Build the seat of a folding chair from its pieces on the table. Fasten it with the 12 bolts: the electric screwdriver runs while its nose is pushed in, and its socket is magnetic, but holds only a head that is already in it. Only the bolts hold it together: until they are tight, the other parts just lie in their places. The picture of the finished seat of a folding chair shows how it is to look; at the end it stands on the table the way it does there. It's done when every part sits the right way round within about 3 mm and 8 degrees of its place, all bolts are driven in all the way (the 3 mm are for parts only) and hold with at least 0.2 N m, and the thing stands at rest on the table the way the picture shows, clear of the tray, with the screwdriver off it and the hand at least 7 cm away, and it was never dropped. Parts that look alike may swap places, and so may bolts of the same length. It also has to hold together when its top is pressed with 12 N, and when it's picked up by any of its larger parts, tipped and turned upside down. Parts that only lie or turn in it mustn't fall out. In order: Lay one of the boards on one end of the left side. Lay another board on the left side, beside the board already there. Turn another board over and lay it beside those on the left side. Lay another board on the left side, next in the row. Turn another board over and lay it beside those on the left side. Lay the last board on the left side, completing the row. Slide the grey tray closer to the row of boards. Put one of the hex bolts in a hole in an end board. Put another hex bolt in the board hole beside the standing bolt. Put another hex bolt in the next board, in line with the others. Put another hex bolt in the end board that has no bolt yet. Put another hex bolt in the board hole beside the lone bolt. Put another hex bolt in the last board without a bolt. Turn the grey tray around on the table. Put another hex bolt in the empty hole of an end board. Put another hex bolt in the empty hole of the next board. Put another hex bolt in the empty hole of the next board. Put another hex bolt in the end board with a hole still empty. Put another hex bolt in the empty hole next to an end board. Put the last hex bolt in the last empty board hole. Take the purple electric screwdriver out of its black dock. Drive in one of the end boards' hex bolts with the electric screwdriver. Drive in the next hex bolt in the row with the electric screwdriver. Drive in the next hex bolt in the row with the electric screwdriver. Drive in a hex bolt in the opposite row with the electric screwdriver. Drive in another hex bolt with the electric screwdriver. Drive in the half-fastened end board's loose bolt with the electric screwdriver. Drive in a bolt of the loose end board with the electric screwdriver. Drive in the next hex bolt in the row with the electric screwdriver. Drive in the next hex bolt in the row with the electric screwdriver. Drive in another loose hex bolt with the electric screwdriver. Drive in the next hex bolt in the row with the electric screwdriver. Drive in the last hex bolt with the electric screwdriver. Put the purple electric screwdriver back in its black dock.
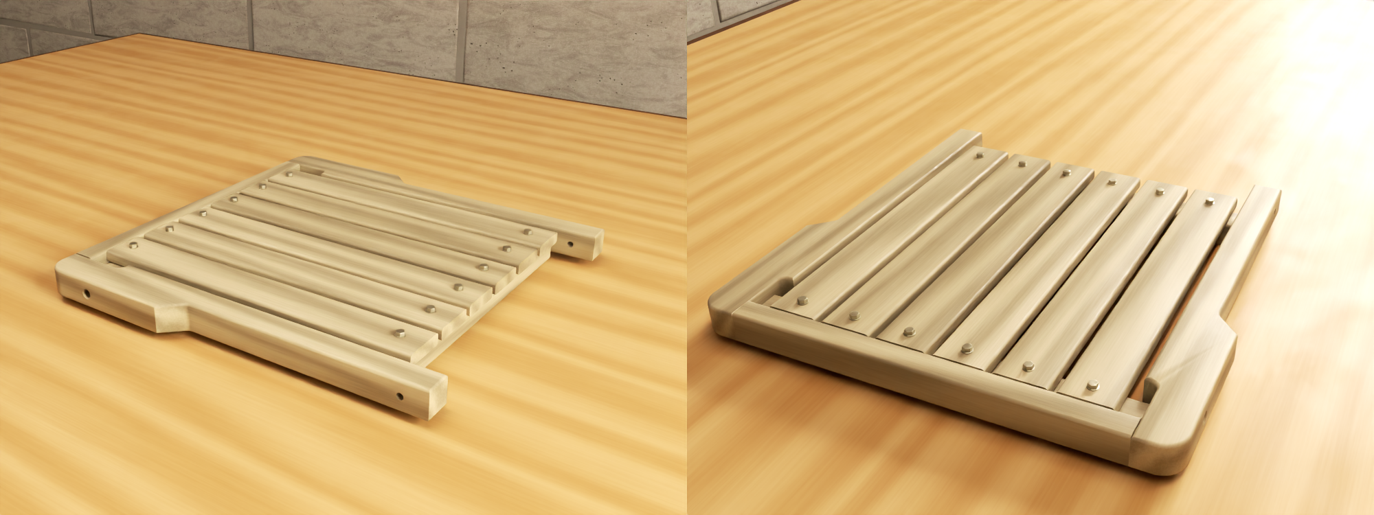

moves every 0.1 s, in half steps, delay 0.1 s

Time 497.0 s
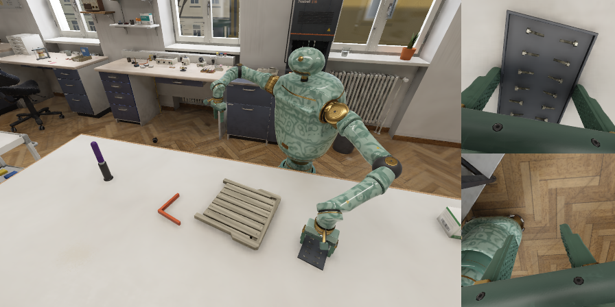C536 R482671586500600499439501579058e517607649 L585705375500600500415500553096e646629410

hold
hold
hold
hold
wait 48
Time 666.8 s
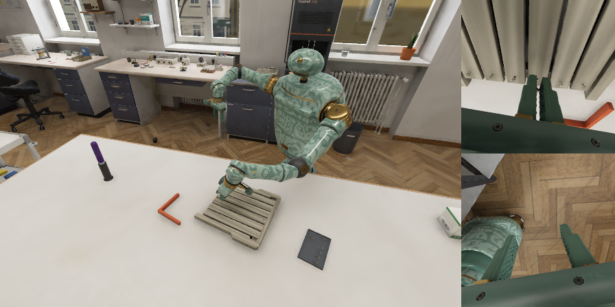C536 R482671586500600499439501579058e518608649 L495689425475595518441500419006e577653437

L593498440476498464500
L598502439476498461500
L601502436474498460500e532488464
L600502433474498460500e543472449
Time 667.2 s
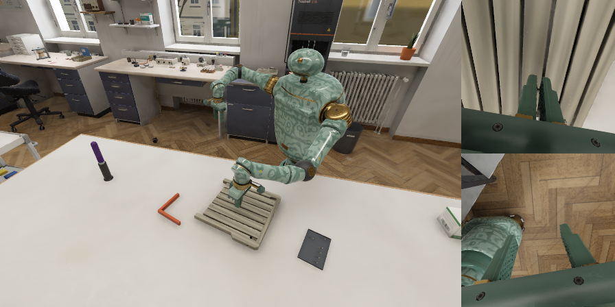C536 R482671586500600499439501579058e518608649 L515689413500600500443500418006e583652430

L602500434473498462500e547456440
L603500436474496460500e546450444
L602502437476496461500e540448453
L601502436476496461500e535448461
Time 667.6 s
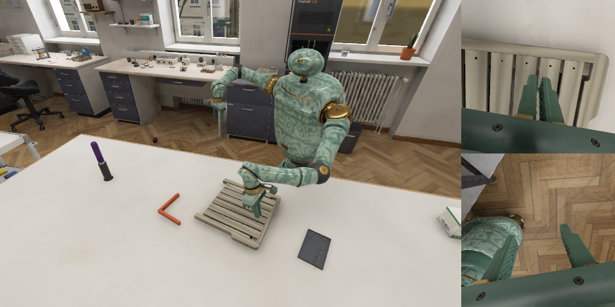C536 R482671586500600499439501579058e518609649 L536689399528594481444500417006e593642419

L599502435475496463500e529450469
L601500436475496463500e527456475
L602500437473496462500e524462480
L598504439475498463500e519468484
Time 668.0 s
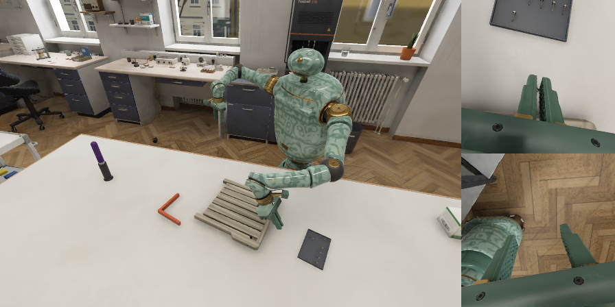C536 R482671586500600499439501579058e517608649 L557690385552578465446499416006e600633413

L589506445478498465500
L575514455481498472500
L554526467486498478500
L535534478490498486500
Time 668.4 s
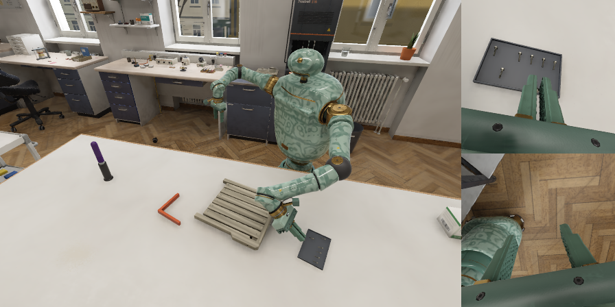C536 R482671586500600499439501579058e518608649 L575692374569557456447498415006e602634412

L517538490495500494500
L508534496497502498500
L503528500
L502520501
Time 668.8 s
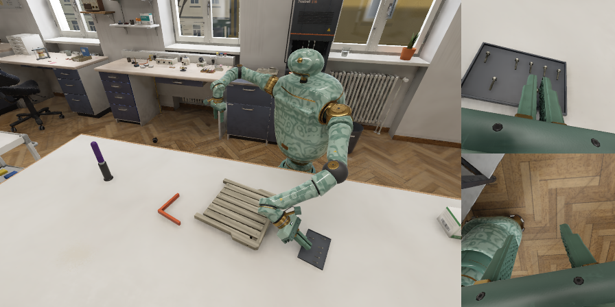C536 R482671586500600499439501579058e518608649 L578701372572552454447498415006e601639414

L502512501
hold
L500502500
hold
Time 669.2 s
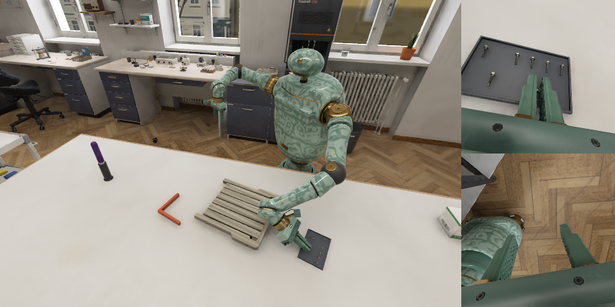C536 R482671586500600499439501579058e518608649 L578702372572552454447498415006e601640415

hold
hold
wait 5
L500502500502500501514
L500502500502500501508
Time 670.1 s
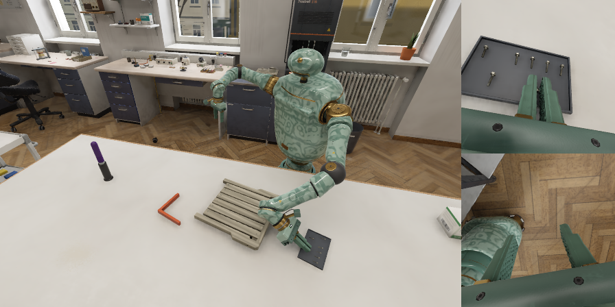C536 R482671586500600499439501579058e518608649 L578702372572552454447498415018e600640415

hold
hold
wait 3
L502500501
L502496501
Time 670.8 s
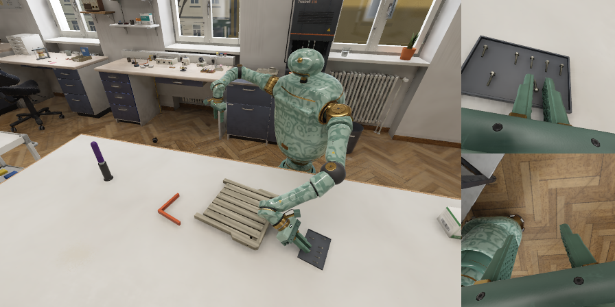C536 R482671586500600499439501579058e517608649 L578702372572552454447498415014e600640415

L500488500
L500480500499500502503
L502480501
L502488501
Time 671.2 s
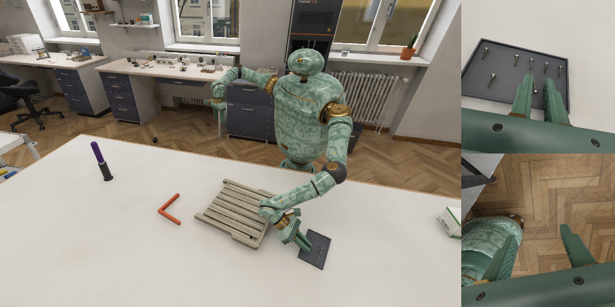C536 R482671586500600499439501579058e518608649 L578700372571552454447498415017e602638413

L500492500
hold
hold
hold
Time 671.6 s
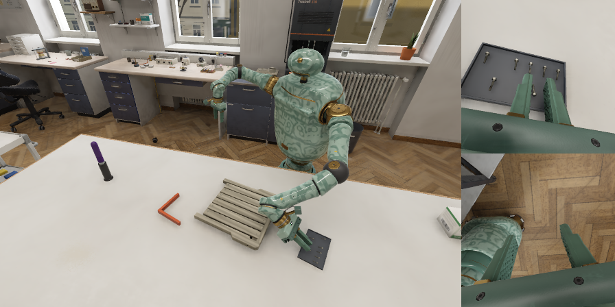C536 R482671586500600499439501579058e518608649 L578698372572552454447498415017e602637413

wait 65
L500500500500496500495
L500504500501490498500
L499506502503484500500
L499510502502474501500
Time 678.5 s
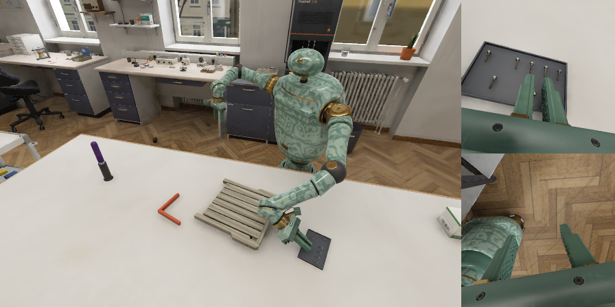C536 R482671586500600499439501579058e518608649 L578699372575552459453499412012e599638415

L499512502502470501500
L498512503502478501500
L500508503502488501500
L502506501
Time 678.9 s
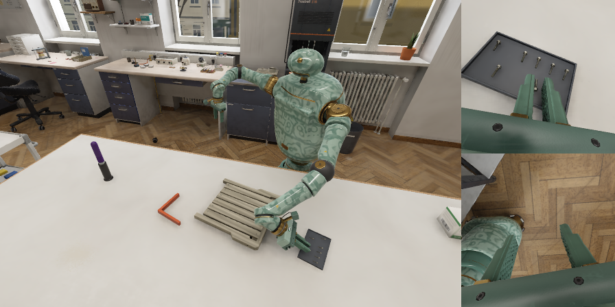C536 R482671586500600499439501579058e517608649 L578702373580553473468500405012e591641420

L500504500
L500502500
L502500501500500500488
hold
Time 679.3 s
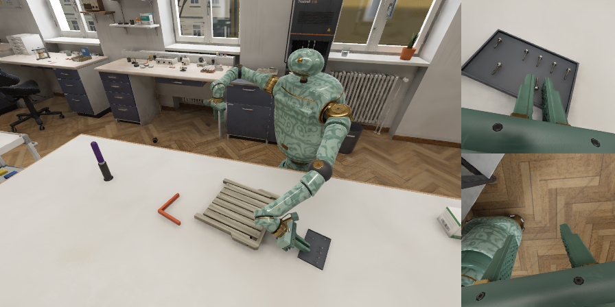C536 R482671586500600499439501579058e518608649 L578702373580553473469500405007e591642420

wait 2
L500498500
L500494500
L500486500
L496478502499500502500
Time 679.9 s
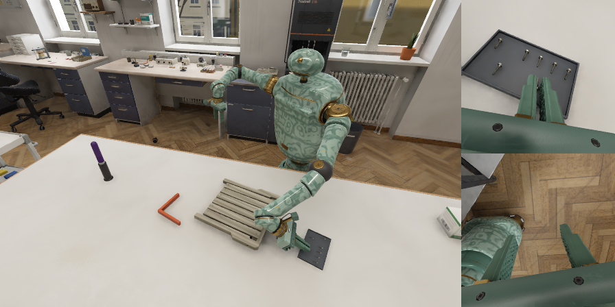C536 R482671586500600499439501579058e517608649 L578701373580553473469500405006e591641419

L490474508501500506500
L479472517505500511500
L462470527507500517500
L443474540509500526500
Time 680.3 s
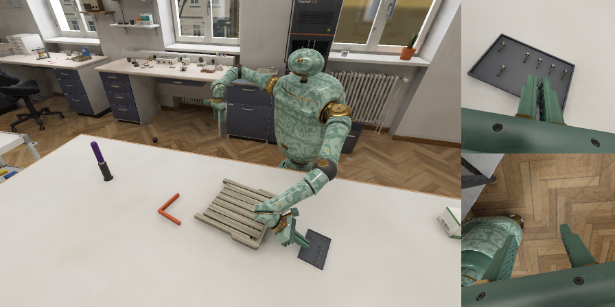C536 R482671586500600499439501579058e517608649 L574696375577559474468500405006e594636416

L426480551510498534500
L413488559514498539500
L403492562515500542500
L403496566515500542500
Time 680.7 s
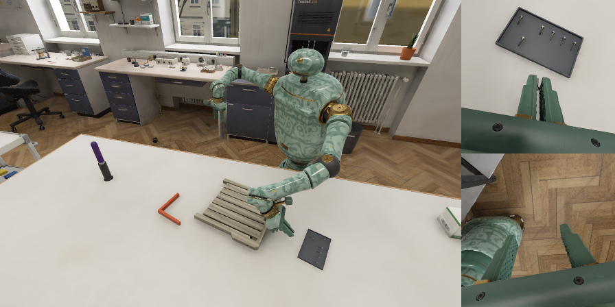C536 R482671586500600499439501579058e517608649 L557693386559578480469500405006e592631416

L404494567515500542500
L404492565515500545500
L401488562515500545500
L398490563515500545500
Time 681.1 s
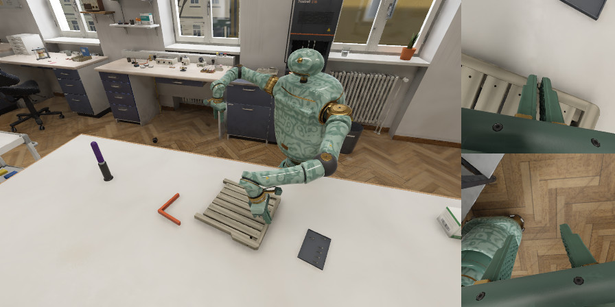C536 R482671586500600499439501579058e517608649 L534691402528595491469500405006e590631417

L398492563515500545500
L401490562514500544500
L401488562514500544500
L399486564515500545500e484512513
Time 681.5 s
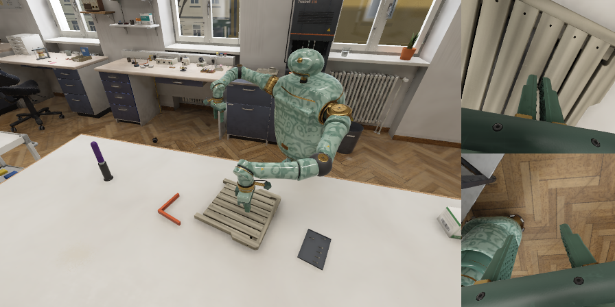C536 R482671586500600499439501579058e517608649 L512688415498600501469500405006e586634420

L401486562515500545500
L408490558513500541500
L420498552512500535500
L438510540509500528500
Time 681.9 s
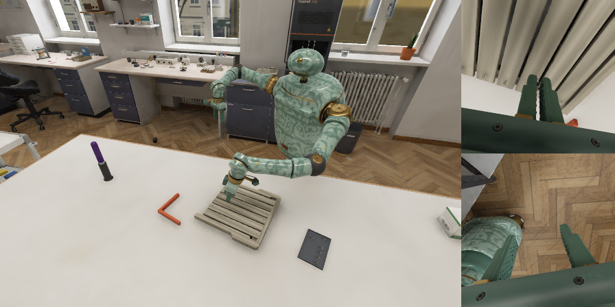C536 R482671586500600499439501579058e517608649 L495686426473596510468501405006e582637424

L456520528505500521500
L475526514502500511500
L489528505501500506500
L497522500
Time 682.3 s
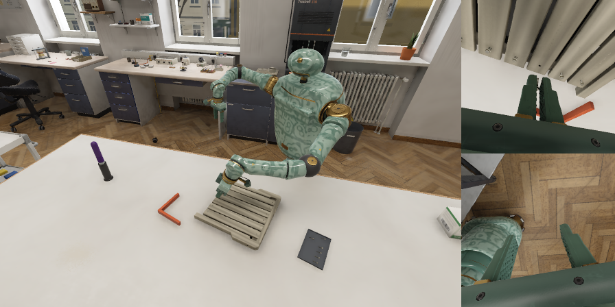C536 R482671586500600499439501579058e518608649 L487691431461591514468501405006e580641427

L500516500
hold
hold
hold
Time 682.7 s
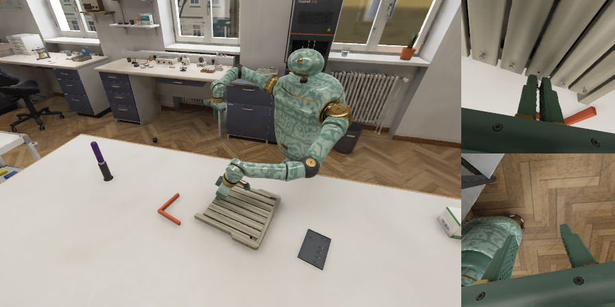C536 R482671586500600499439501579058e518608649 L486694431461591514468500405006e580642427

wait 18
L503502500
L506504499
L506506499
L503506500
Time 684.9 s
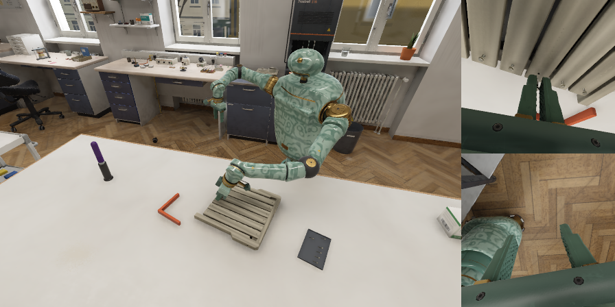C536 R482671586500600499439501579058e517608649 L487694431460591514468500405006e581643427

L503508500
L502508501
L503508500
L503508500
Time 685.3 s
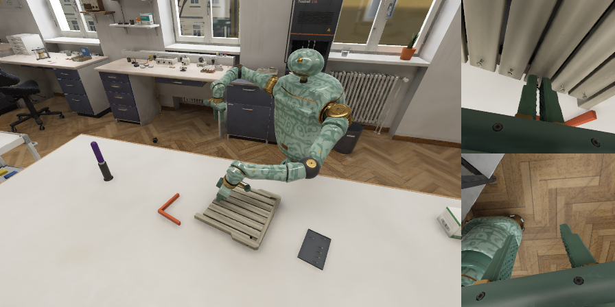C536 R482671586500600499439501579058e518608649 L487696431460591514468500405006e581644427

hold
hold
hold
hold
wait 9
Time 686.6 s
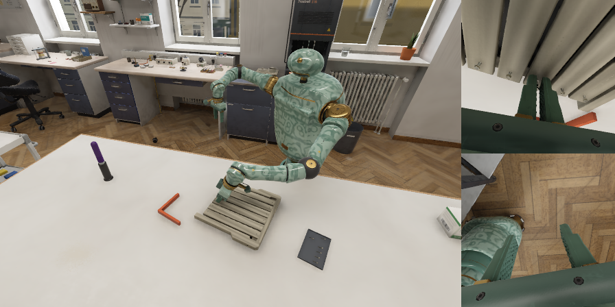C536 R482671586500600499439501579058e518608649 L487697431460591514468500405006e581644428

hold
hold
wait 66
L503500500500500500514
L503500500500500500509
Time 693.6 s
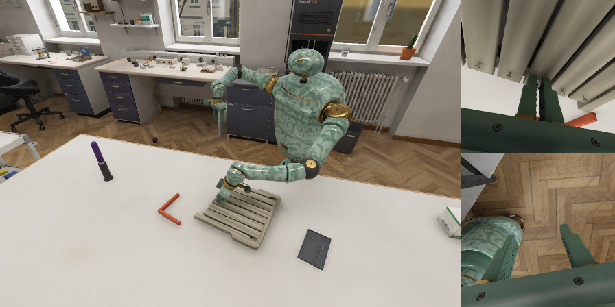C536 R482671586500600499439501579058e517608649 L487697431460591514468500405019e581644427

hold
hold
L500496500
L499490502
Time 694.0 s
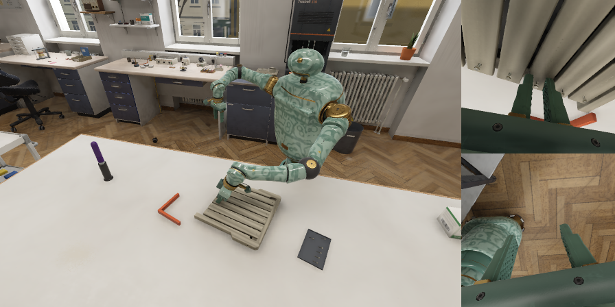C536 R482671586500600499439501579058e517608649 L487697431460591514468500405015e581644427

L499482502
L503474500
L513468495498506499540
L524464487497512498540
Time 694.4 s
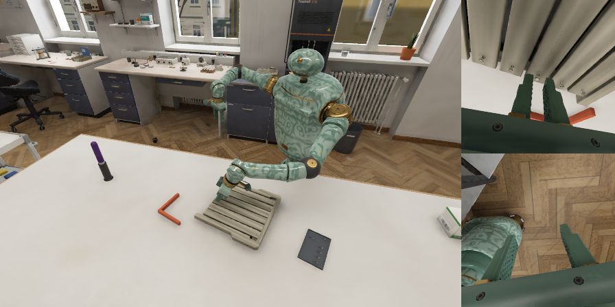C536 R482671586500600499439501579058e517608649 L488692431461591514467500406027e582642426

L539466476494520498540
L557472464492530497540
L572482455491538496540
L581488449489544495516
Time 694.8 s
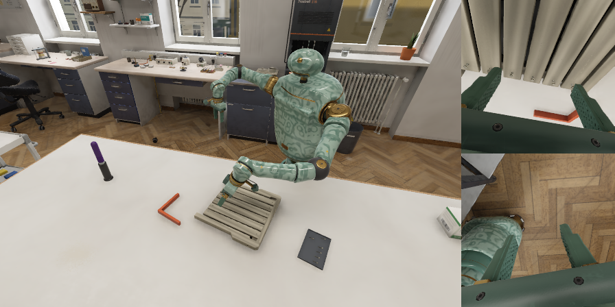C536 R482671586500600499439501579058e518608649 L499686424465592516448495415107e590640419

L588490447489546495500
L593490447489548495500
L593490447489548495500
L594490446487548494500
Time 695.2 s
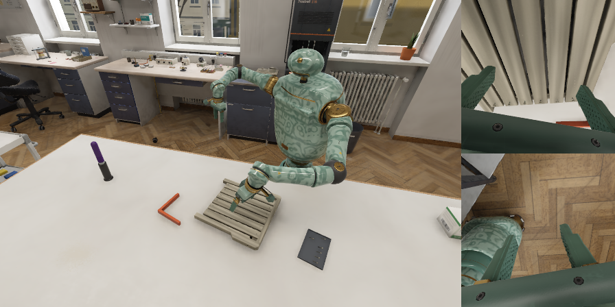C536 R482671586500600499439501579058e518608649 L518684412474595518422491438110e604638413

L595490444487548494500
L596490440489548495500
L594492439489548495500
L590494444487548494500
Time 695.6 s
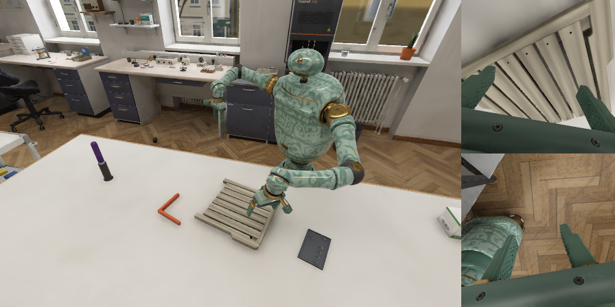C536 R482671586500600499439501579058e518608649 L538682400484597517405489470110e617634409

L589496445487548494500
L592498442487548494500
L592498437487548494500
L592498437487548494500
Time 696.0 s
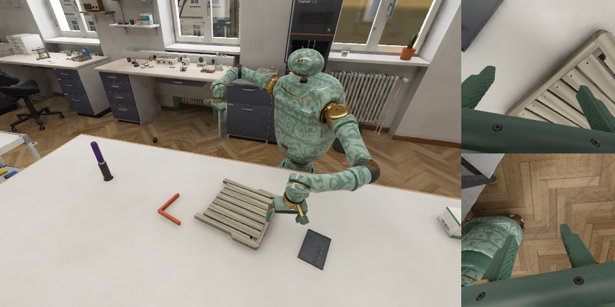C536 R482671586500600499439501579058e518608649 L557681387493599511401492506110e629631408

L588498440488548496500
L587500441488546496500
L578500447489540495500
L563502459491534496500
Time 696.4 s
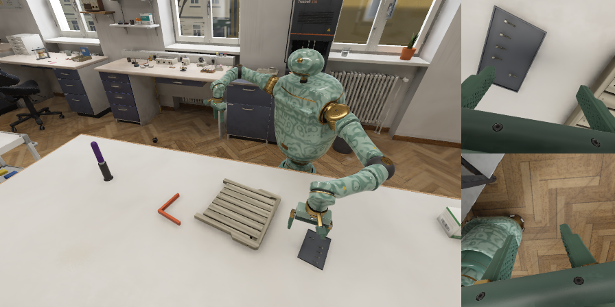C536 R482671586500600499439501579058e518608649 L575681375498600504408497539110e640628408

L545502470492526497500
L529502479494518498500
L516500487
L508498496498502499500
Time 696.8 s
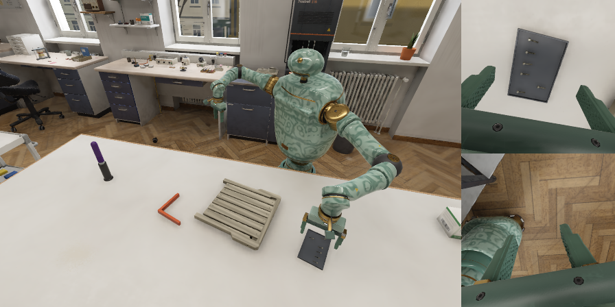C536 R482671586500600499439501579058e518608649 L582682370500600500415500552110e644626409

hold
hold
hold
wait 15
L502504501
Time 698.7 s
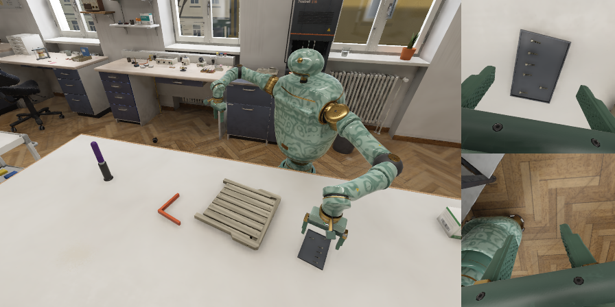C536 R482671586500600499439501579058e517608649 L582682370501600500415501552110e644626409

L502512504
L504526508
L507538515500502500500
L509550518
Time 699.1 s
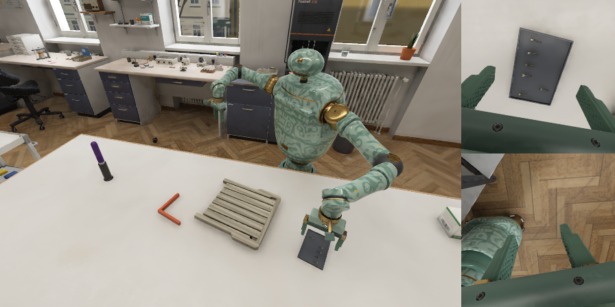C536 R482671586500600499439501579058e517608649 L583689372501600500415501553110e645627409

L510562517
L509564516e506504502
L505556513
L501540508
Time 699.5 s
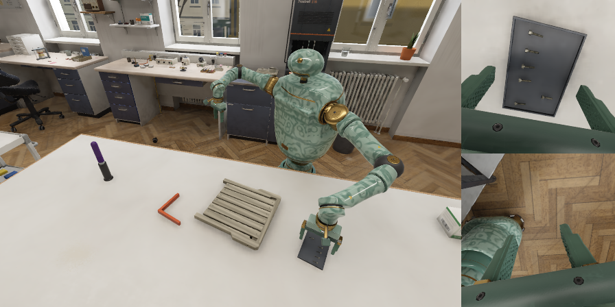C536 R482671586500600499439501579058e517609649 L585700375501600500415501553110e646628409

L503530507
L500520503
L500510500
L500504500
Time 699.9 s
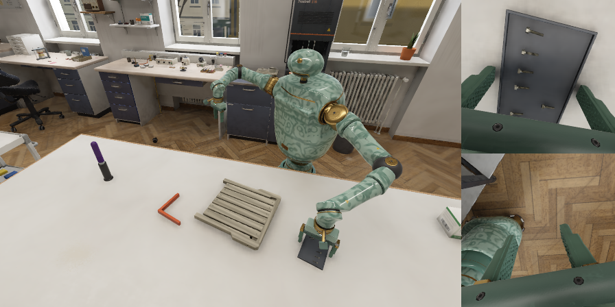C536 R482671586500600499439501579058e518609649 L585705375501600500415500553110e646630410

hold
hold
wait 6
L500498500500502500460
L500498500500502500460
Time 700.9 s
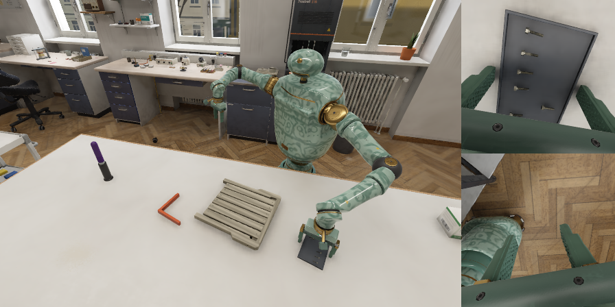C536 R482671586500600499439501579058e517609649 L585705375500600500415500553095e646630410

L500500500500500500460
L500500500500500503490
L500498500499500502490
L500498500500500500490
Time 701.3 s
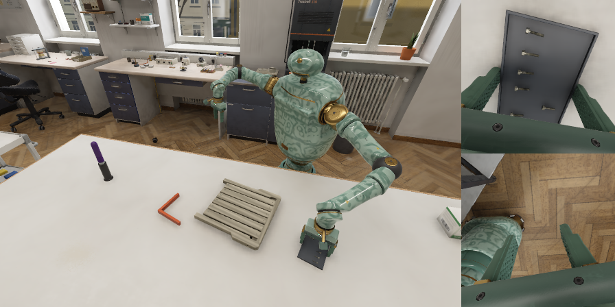C536 R482671586500600499439501579058e518609649 L585705375500600500415501553096e646630410

L497494500
L498492499500498500500
L498488499500494500500
L500484500500486500500
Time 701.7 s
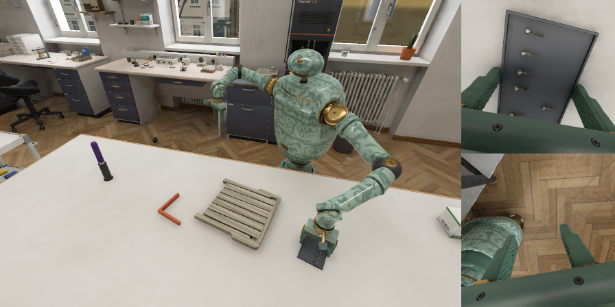C536 R482671586500600499439501579058e517609649 L584705375501600500414500552096e646630410

L500482500499478502500
L500478500499466502500
L502480501500456500500
L500488503500448500500
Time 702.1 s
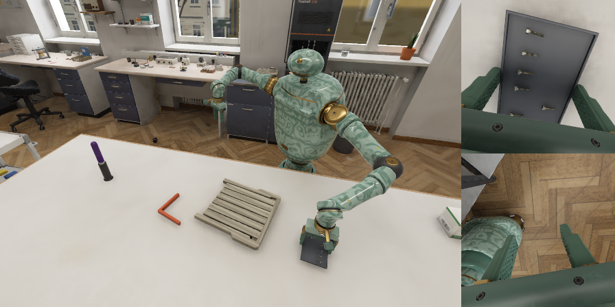C536 R482671586500600499439501579058e518609649 L584702375500600500404500529096e646629410

L500492503500442500500
L502492501500438500500
L502492501500436500500
L502492501500436500500
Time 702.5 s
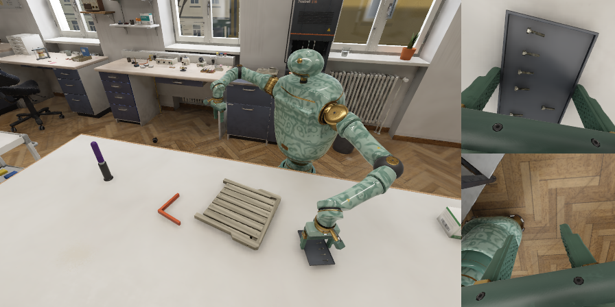C536 R482671586500600499439501579058e517609649 L585702375500600500403500477096e646629410

L500492503500436500500
L502492501500436500500
L500492500500434500500
L500492500500434500500
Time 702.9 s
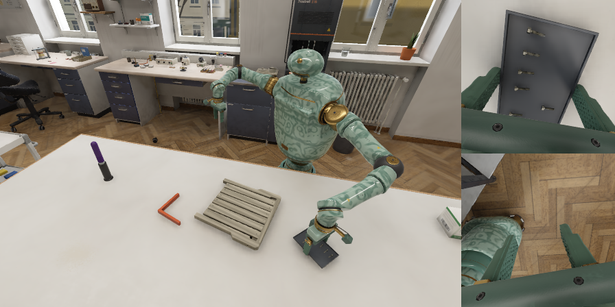C536 R482671586500600499439501579058e517609649 L585702375500600500422500438096e646628409

L499494502500434500500
L500494503498434499500
L500492503498436499500
L499492502500438500500
